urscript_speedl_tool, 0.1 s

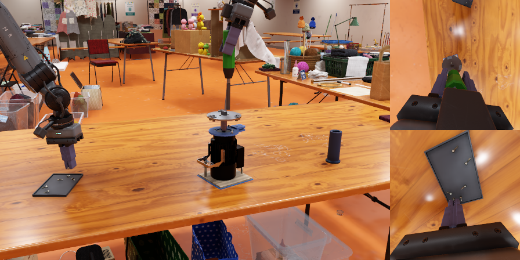R -383 428 1074, 9 100 2, -98 8 20, 2. L 87 89 1076, -34 94 -4, -9 1 100, 37. Base. Camera 1236, 0 29 96, 100 1 0

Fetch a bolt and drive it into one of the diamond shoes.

speedl(in_tool([-0.020, -0.109, -0.030, 0.41, 0.02, -0.53]), a=5) # right
rq_move(255) # right
speedl(in_tool([0.063, 0.007, -0.067, 0.00, 0.00, 0.00]), a=5) # left
rq_move(255) # left
set_base([0.000, 0.000, 0.00])
